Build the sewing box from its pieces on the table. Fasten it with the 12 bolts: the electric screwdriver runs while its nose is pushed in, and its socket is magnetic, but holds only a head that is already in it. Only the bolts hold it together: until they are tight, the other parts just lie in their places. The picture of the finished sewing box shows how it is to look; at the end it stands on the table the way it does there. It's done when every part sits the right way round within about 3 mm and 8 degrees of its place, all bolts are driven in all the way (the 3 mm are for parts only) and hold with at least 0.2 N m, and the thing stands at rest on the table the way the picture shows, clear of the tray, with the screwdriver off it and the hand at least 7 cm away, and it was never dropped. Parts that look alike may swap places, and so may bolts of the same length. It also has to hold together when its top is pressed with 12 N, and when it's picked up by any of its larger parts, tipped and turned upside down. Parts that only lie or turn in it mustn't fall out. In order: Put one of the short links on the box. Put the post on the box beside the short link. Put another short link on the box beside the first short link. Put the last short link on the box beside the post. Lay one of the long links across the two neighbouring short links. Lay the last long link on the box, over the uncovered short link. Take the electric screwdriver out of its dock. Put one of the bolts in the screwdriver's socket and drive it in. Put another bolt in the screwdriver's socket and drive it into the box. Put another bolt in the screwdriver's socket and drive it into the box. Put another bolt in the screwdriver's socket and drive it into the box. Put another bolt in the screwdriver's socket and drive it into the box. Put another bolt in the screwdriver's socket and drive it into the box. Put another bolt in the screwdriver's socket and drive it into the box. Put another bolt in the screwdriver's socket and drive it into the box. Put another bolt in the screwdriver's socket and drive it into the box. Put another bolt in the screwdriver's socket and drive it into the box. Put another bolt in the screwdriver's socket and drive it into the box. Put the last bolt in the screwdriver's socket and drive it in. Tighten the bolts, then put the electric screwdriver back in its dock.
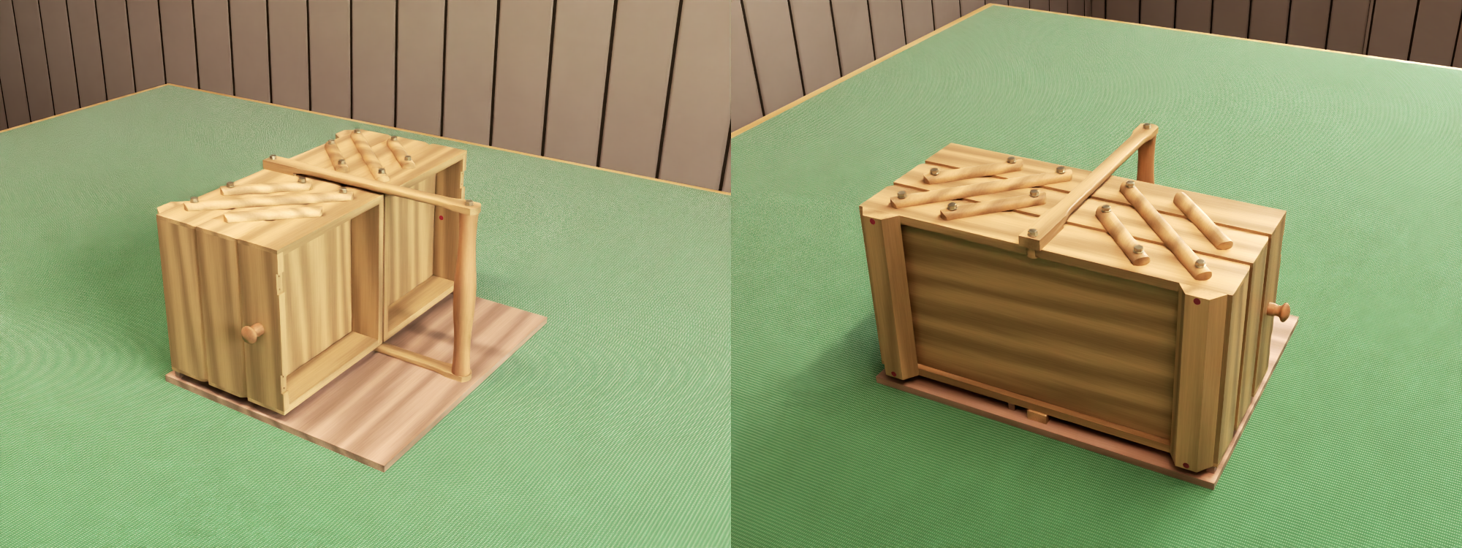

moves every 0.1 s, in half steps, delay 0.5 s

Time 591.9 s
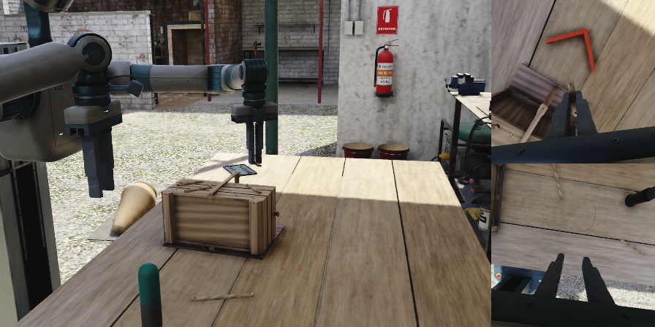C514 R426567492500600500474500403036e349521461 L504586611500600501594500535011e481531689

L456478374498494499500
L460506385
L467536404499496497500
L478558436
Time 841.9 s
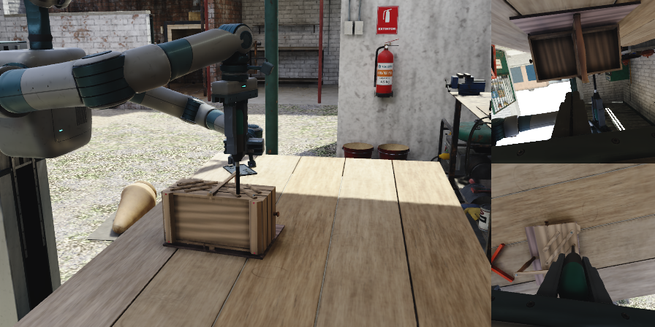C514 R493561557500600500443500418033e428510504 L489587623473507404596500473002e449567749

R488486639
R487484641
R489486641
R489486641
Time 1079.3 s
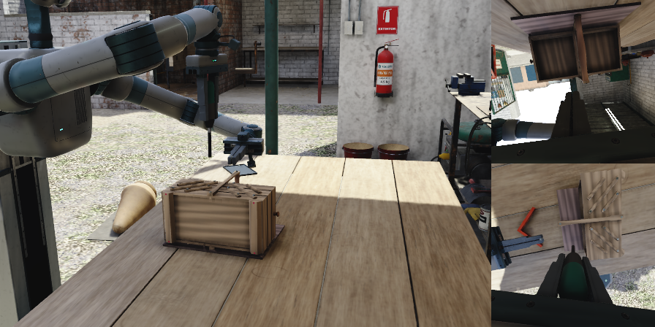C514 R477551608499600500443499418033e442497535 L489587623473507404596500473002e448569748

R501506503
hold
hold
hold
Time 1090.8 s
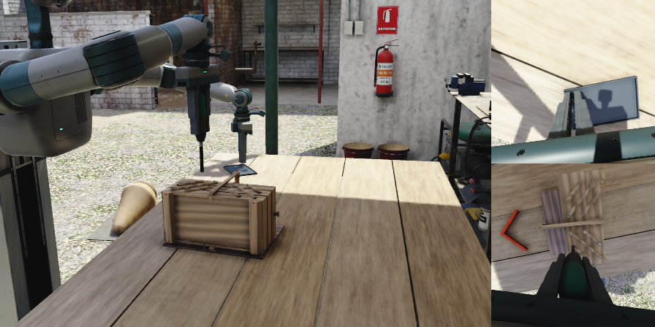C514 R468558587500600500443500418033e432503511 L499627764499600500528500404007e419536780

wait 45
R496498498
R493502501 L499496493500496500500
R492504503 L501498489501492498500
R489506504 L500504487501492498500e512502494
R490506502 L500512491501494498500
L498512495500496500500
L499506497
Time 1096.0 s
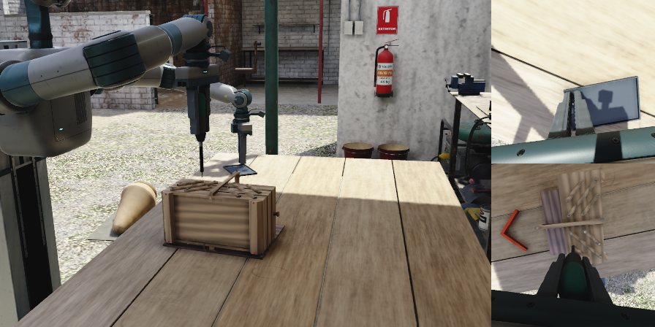C514 R468558587500600500443500418033e432503511 L499627764499600500529500404007e419536780

L498500495
L499500493
L501500489
L501500489
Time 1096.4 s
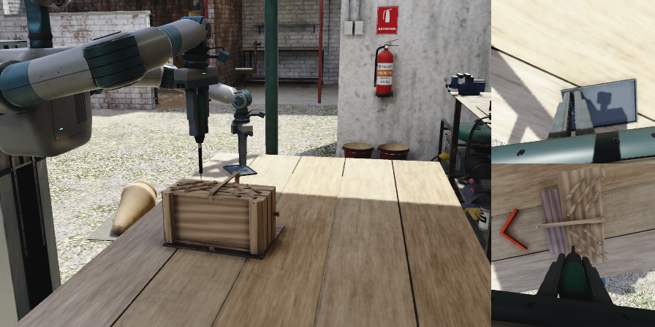C514 R467559588500600500443500418033e432504511 L500629762499600500533501405007e420536780

L502500487
L503498490
L502490492
L499484497
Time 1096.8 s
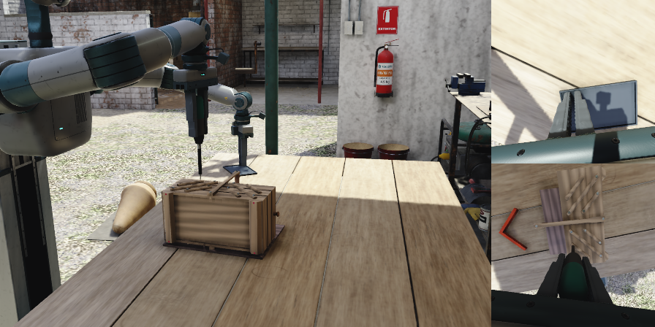C514 R467559588500600500443500418033e432504511 L500629761499600500533501406007e421536780

L496482503
L493484510
L491490514
L493494514
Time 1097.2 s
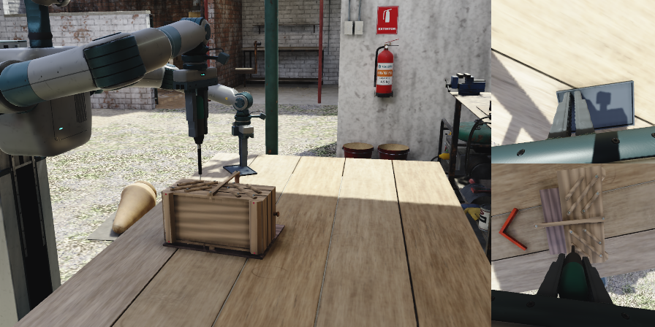C514 R467559588500600500443500418033e432504511 L500629760499600500533501406007e421537779

hold
L496498505
hold
hold
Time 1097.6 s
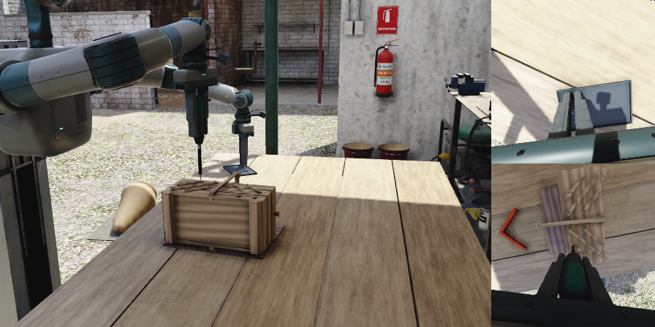C514 R467559588500600500443500418033e432504511 L500627761499600500533501406007e420536780

hold
hold
hold
hold
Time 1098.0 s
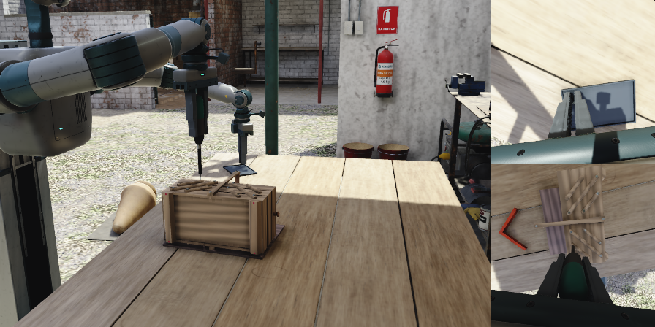C514 R467559588500600500443500418033e432504511 L499627762499600500533500406007e420536780

L498496499
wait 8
R497500501
R497504501
R497506501
R496506498
R496504498
R496504498
R498502499
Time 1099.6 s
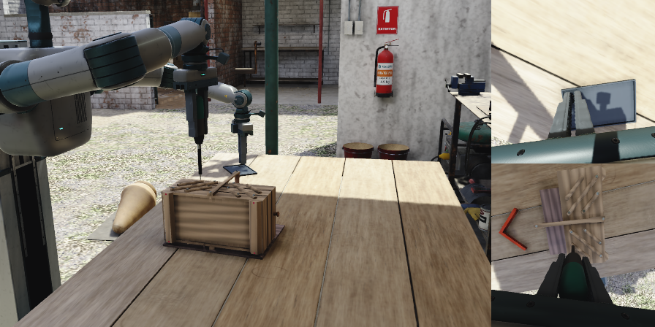C514 R467560588500600500443500418033e432504511 L499627762499600500533501406007e420535780

R498502499
R498502499
R496504498
R496504498
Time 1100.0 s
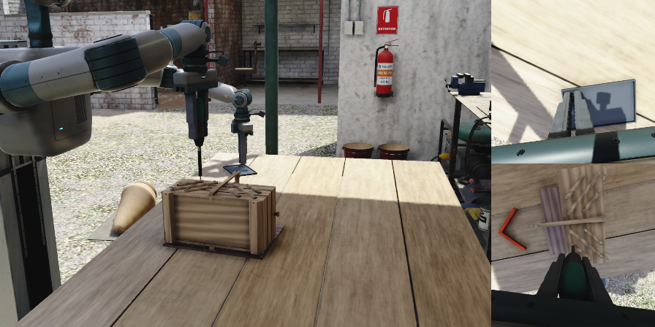C514 R467561588500600500443500418033e432505511 L499627762499600500533501406007e420535780

hold
hold
hold
hold
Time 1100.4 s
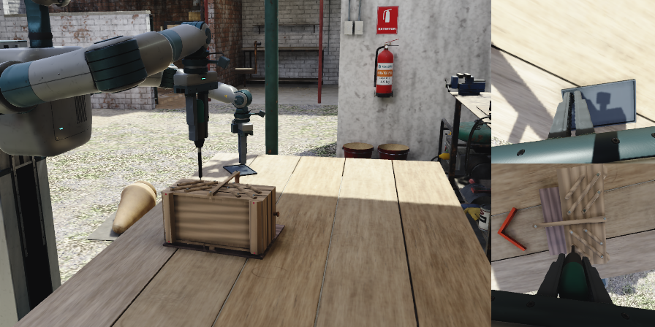C514 R467562588500600500443500418033e433506511 L499627762499600500533501406007e420535780

hold
hold
Re510544507
Le505502498
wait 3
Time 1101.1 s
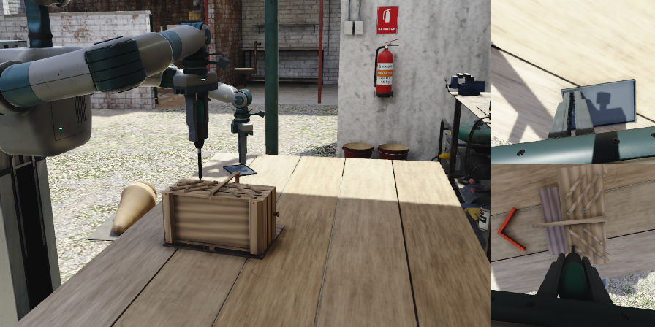C514 R467562588500600500443500418033e433506511 L499627762499600500533501406007e420536780

hold
hold
hold
hold
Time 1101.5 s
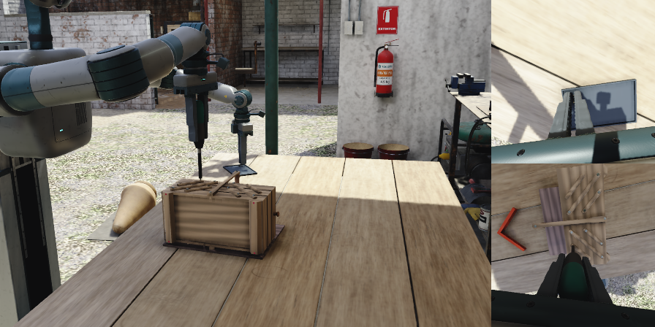C514 R467562588500600500443500418033e434511511 L499627762499600500533501406007e420535780

hold
hold
hold
hold
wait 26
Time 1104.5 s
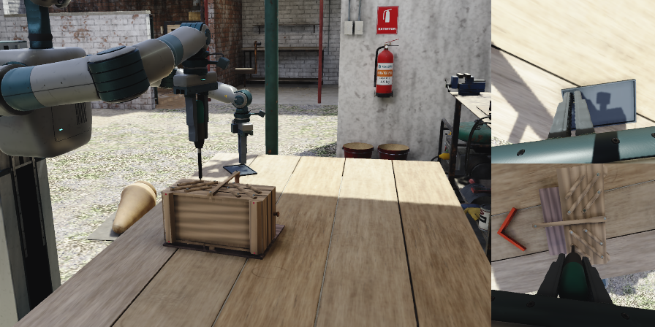C514 R467562588500600500443500418033e434511511 L499627762499600500533501406007e420535780

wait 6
L496502498
L495508497
L495514497
L496516498
L498512499
hold
hold
hold
hold
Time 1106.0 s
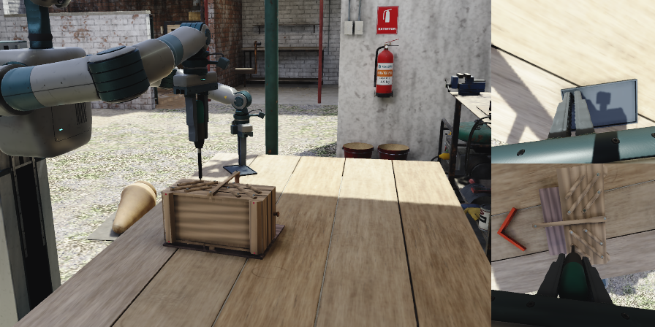C514 R467562588500600500443500418033e434511511 L499629762499600500533501406007e420536780

hold
hold
hold
R498502499
R498504499
R496506498
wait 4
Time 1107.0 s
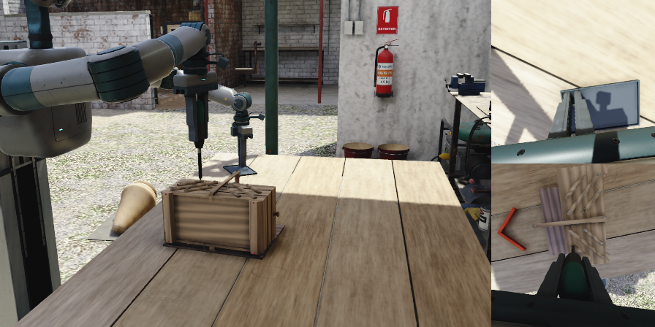C514 R467562588500600500443500418033e434511511 L499630762499600500533501406007e420536780

hold
hold
R498502499
Re506518505
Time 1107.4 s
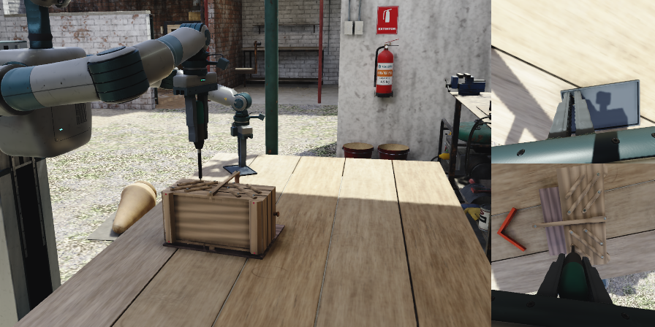C514 R467563588500600500443500418033e433511511 L499630762499600500533501406007e420536780

R498504499
R498506499
hold
hold
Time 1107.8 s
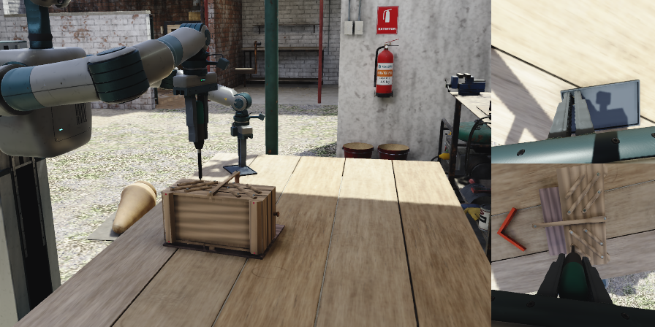C514 R467563588500600500443500418033e433511511 L499630762499600500533501406007e420536780

hold
R496504498
hold
R496506498
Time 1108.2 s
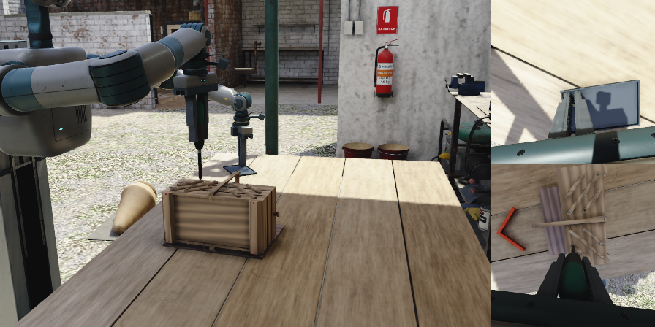C514 R467563588500600500443500418033e434513512 L499630762499600500533501406007e420536780

hold
hold
hold
hold
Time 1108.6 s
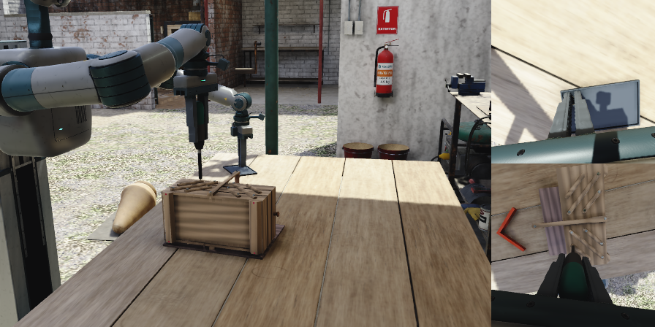C514 R467563588500600500443500418033e434513511 L499630762499600500533501406007e420536780

hold
R498506499
hold
hold
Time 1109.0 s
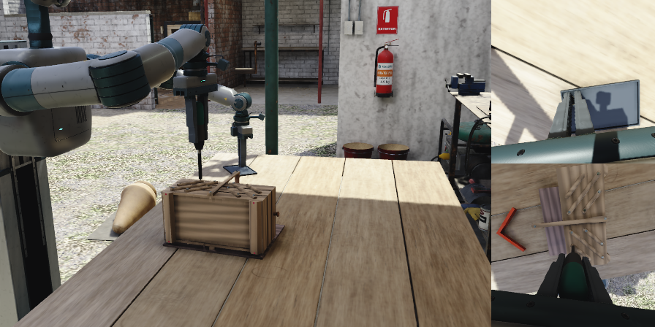C514 R467563588500600500443500418033e434513511 L499630762499600500533501406007e420536780

hold
hold
hold
hold
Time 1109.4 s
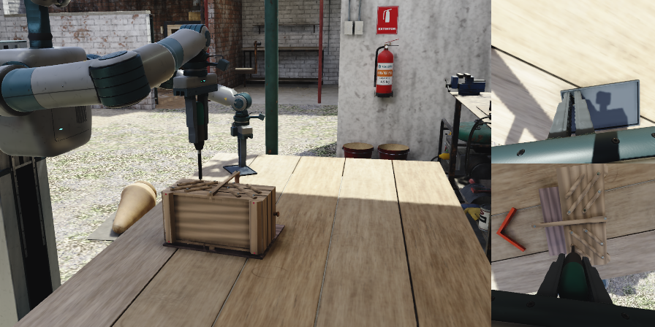C514 R467564588500600500443500418033e434513511 L499630762499600500533501406007e420536780

L498498499500498500493
R496506498
hold
hold
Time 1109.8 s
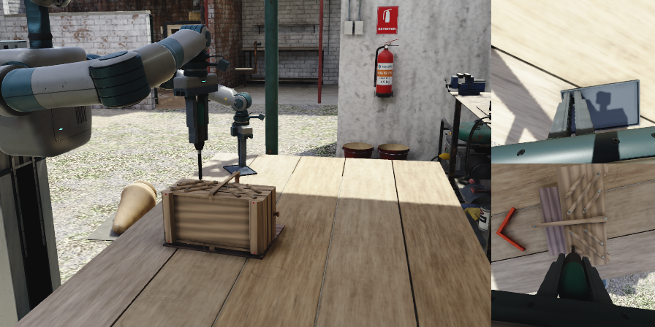C514 R467564588500600500443500418033e434513512 L499630762499600500533501406007e420536780

hold
hold
hold
hold
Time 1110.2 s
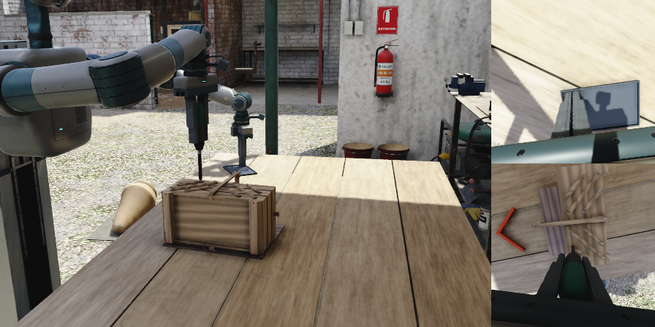C514 R467564588500600500443500418033e434513511 L499630762499600500534500406002e420536780

R498506499
hold
hold
hold
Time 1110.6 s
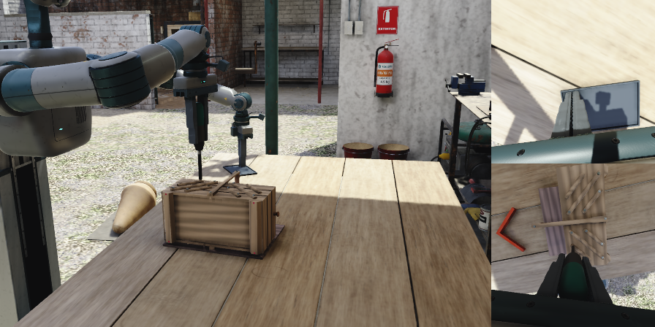C514 R467564588500600500443500418033e434513511 L499630762499600500534500406002e420536780

hold
hold
hold
R496506498
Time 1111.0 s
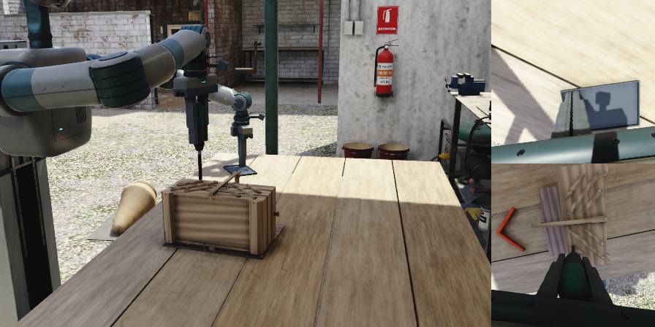C514 R467564588500600500443500418033e434514512 L499630762499600500534500406002e420536780

hold
hold
hold
L496496498
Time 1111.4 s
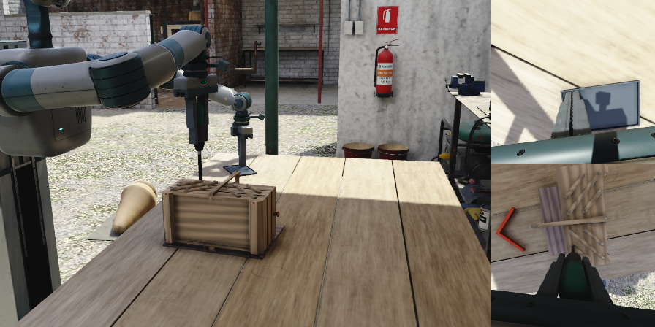C514 R467564588500600500443500418033e434514512 L499630762499600500534500406002e420536780

L497476496
L496450494
L498418477495496502500
L496398454487492505500
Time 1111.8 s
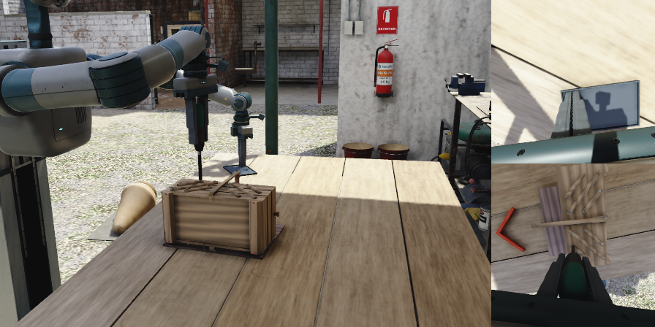C514 R467564588500600500443500418033e434514511 L499630762499600500534500406002e420536780

R498506499 L495402420476486508500
L491418391468480511500
L488442370462474515500
L488458356458472517500
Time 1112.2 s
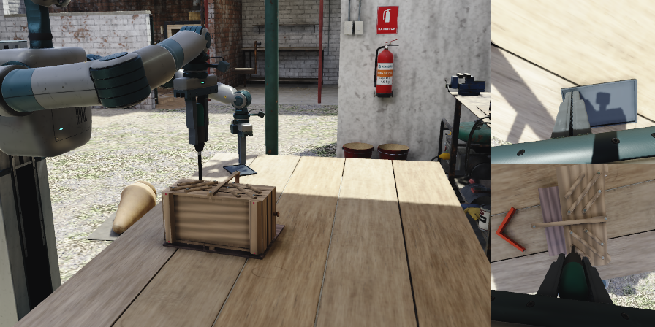C514 R467564588500600500443500418033e434514511 L499624761499600500534500406002e419534781

R496504498 L487468349456470521500
L487472347456472523500
L487474347455472525500
R496506498 L487474347454472526500
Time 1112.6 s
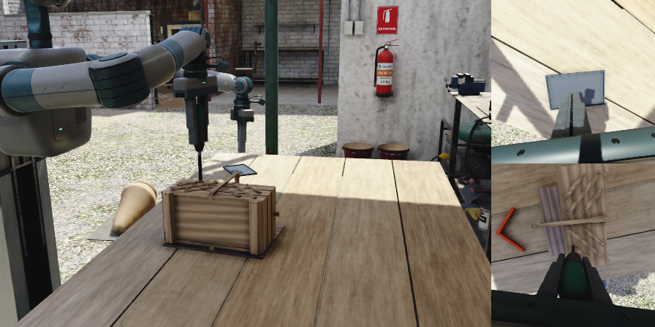C514 R467565588500600500444500417033e434514511 L498610744494598482546487412002e420533780

L487472349456472527500
L487470347457474530500e534526476
L487468349458476531500
R498504499 L487468349457478533500
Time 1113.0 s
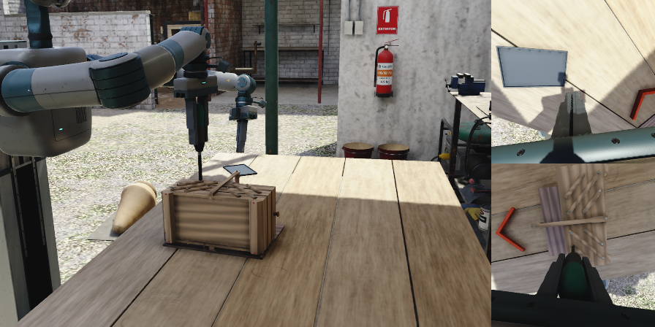C514 R467565588500600500443500418033e434514511 L496606723488591461560475424002e424536778

L487466349459478534500
R498506499 L486468351458478535500
L488466352460480536500
L489466357460482536500
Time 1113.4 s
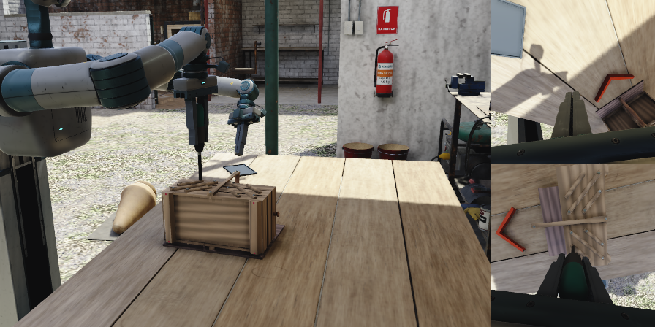C514 R467565588500600500443500418033e434514511 L494602698482577438574470440002e429540775

R496504498 L489466357459484538500e540556455
L489466357461486539500
L488468356460488541500
R496506498 L489466357460490541500
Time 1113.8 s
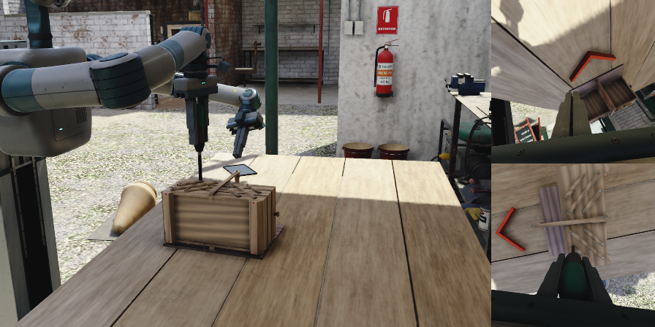C514 R467565588500600500443500418033e434514512 L492596671477554419587475458002e435546770

L488470361464492538500
L487472367468494533500
R498504499 L484478386477496524500e531554437
L485486408486498515500
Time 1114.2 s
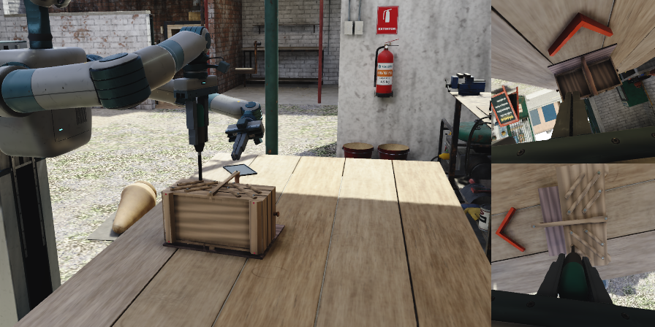C514 R467565588500600500443500418033e434514511 L491592651474533409594485468002e441556762

L488492443
R496506498 L492496470
hold
hold
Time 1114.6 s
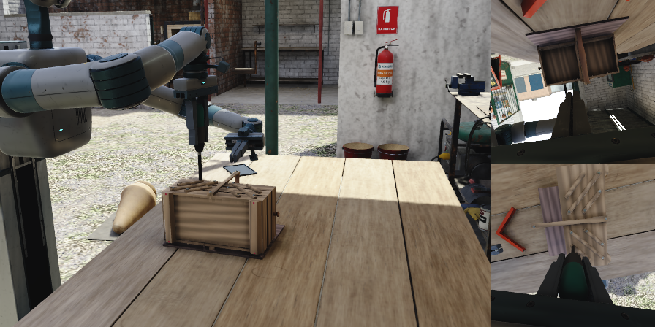C514 R467565588500600500443500418033e434514511 L489587628473509404596500473002e446567752

hold
hold
hold
hold
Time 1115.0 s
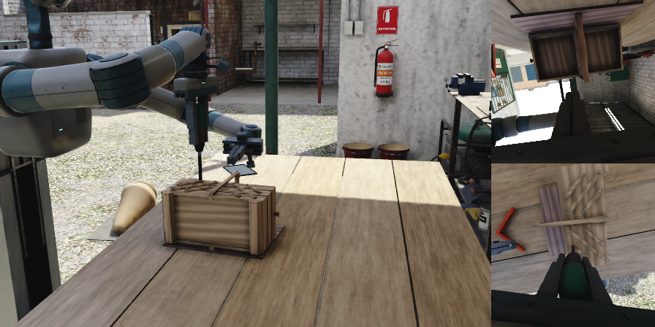C514 R467565588500600500443500418033e434514512 L488587622473507404596501473002e448569748

hold
hold
hold
hold
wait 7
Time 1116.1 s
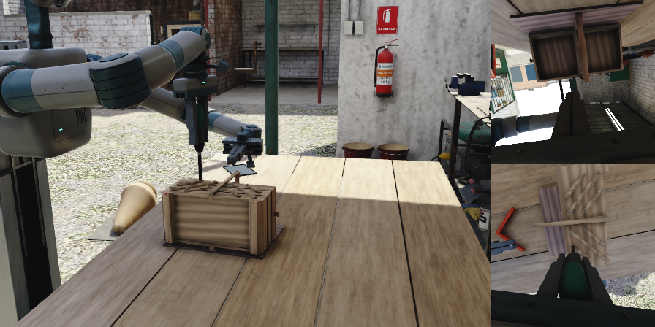C514 R467565588500600500443500418033e434514511 L488587622473507404596501473002e448569748

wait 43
R498496499e499494502
R498476499e495466502
R503456508e498444513
R517442533
R533438560
R548450585
R558462601
R564470607499500497500
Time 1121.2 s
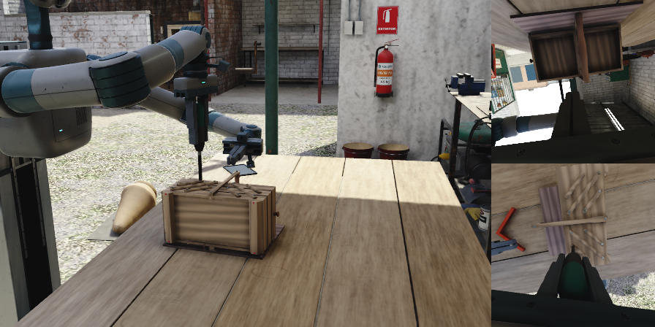C514 R467563588500600500443500418033e434510512 L488587622473507404596501473002e448570748

R564472607
R561472603
R553480592
R539500570
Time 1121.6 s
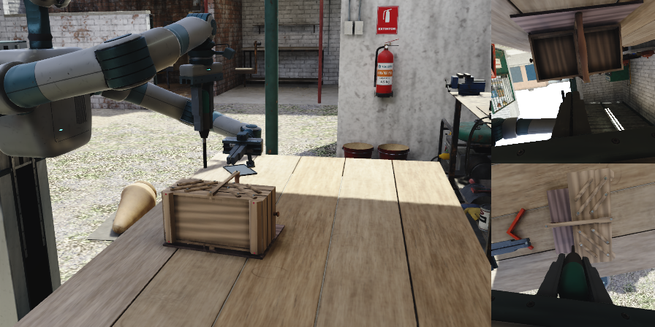C514 R473555598499600500443500418033e439503524 L488587622473507404596501473002e448569748

R526516544 L496498498
R511516519
R502508505
hold
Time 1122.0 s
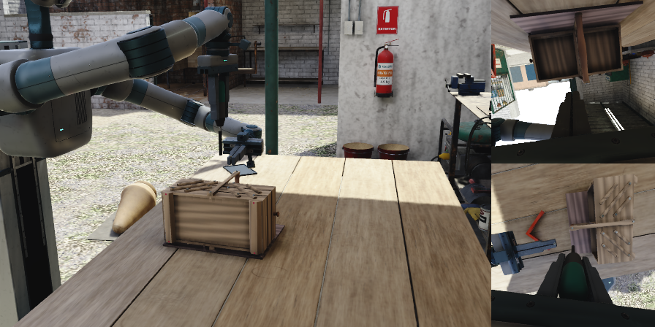C514 R485551617499600499443499418033e445500544 L488587622473507404596501473002e448569748

hold
hold
hold
hold
